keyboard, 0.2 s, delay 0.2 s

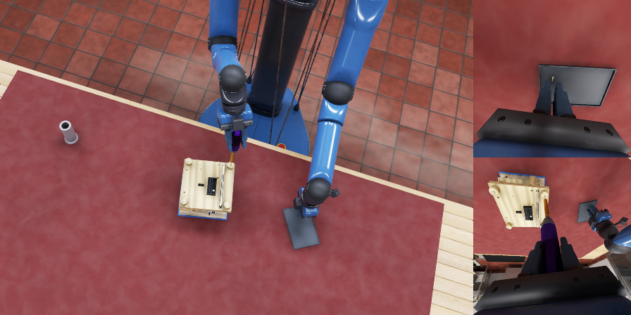R 118 1342 639, 13 87 -48, 97 -2 22, 34. L 370 1629 525, -3 100 0, 10 0 -99, 11. Base. Camera 1660, 8 91 40, 100 -9 0

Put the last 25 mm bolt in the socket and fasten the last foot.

R> f1 w1 x10
